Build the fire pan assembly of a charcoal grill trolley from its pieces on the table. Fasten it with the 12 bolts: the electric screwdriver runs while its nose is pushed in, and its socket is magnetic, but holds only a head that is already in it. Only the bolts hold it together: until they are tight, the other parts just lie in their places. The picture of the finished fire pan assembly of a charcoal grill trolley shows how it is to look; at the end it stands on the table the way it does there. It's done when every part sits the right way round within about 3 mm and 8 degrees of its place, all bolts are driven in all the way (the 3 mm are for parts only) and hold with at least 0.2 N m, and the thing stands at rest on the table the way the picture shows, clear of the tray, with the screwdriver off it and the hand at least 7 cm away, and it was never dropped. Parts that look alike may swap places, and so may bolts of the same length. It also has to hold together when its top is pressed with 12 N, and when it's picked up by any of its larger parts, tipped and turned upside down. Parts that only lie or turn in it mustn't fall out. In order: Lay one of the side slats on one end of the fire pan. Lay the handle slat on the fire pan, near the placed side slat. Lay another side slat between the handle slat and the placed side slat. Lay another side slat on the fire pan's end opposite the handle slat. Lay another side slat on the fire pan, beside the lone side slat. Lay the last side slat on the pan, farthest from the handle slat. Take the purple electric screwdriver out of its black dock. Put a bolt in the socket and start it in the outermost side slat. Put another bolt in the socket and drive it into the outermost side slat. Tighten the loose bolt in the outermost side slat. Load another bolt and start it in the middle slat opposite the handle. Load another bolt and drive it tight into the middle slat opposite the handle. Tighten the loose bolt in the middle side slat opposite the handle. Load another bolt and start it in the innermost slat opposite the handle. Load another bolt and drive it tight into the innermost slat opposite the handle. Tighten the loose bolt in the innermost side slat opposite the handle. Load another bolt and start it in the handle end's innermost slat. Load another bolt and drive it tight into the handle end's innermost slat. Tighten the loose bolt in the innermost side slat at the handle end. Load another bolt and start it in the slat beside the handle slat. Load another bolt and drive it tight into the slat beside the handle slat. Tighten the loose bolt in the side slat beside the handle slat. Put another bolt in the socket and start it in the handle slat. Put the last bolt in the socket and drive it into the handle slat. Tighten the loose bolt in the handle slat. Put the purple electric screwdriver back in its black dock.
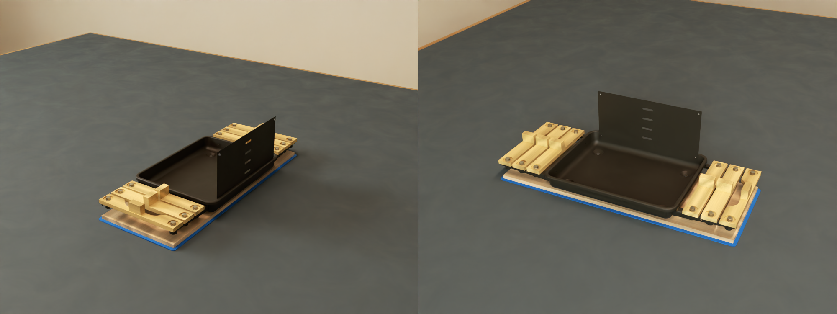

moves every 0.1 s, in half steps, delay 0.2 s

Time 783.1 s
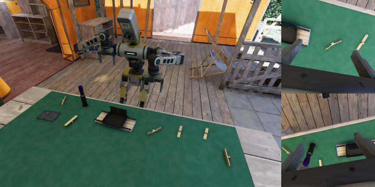C536 R433632531500600500597500474110e373610554 L521646458500600500597500474110e570609507

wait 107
B500500501
R503500499 L506500502 B500500507
R509500494500496500500 L517500503500496500500 B500500517
R517500487500492500500 L532500509500492500500 B500500529
R521500485500492500500 L544500513500492500500 B500500539
R523500486500492500500 L544500516500492500500 B500500548
R524500489500492500500 L540500518500492500500 B500500557
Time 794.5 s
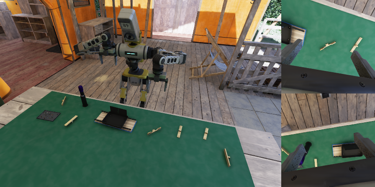C536 R438632528500600500598500482110e377610547 L531646461500600500598500481110e577609513

R523500491500492500500 L536500518500492500500 B500500564
R520500491500492500500 L531500518500492500500 B500500569
R516500494500494500500 L525500516500494500500 B500500574
R514500497500496500500 L519500515500496500500 B500500577
R510500499500496500500 L513500513500496500500 B500500578
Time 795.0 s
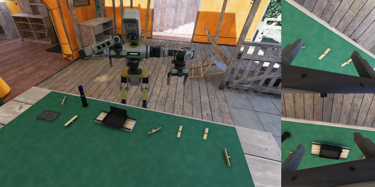C536 R459632518500600500600500508110e397609521 L567646478500600500600500508110e601611543

R507500500 L509498508 B500500577
L502498504 B500500576
R497500501 L497500498 B500500572
R493500500498502499500 L494500491502502501500 B500500567
R488500497498504499500 L489500484502504501500 B500500561
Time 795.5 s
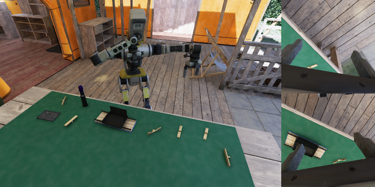C536 R489632513500600501590500543110e426609498 L604646514500600500591500542110e613612583

R485500498500506500500 L488500478500506500500 B500500553
R481500497500506500500 L487500473500506500500 B500500544
R479500496500506500500 L483500468500506500500 B500500534
R475500494500508500500 L481500462500508500500 B500500524
R474500493500510500500 L481500459500510500500 B500500513
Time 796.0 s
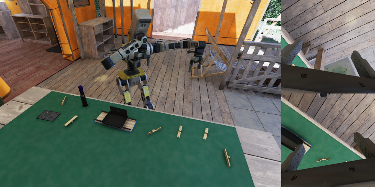C536 R504632515500600500582500558110e446609487 L617646536499600500582501557110e613611606

R474500493500510500500 L480500457501508498500 B503500504
R475500494500508500500 L482500460501508498500 B511500500
R484500495 L488502471500506500500 B524500500
R495502497502502501500 L495502485 B537500501
L500502493 B548500501
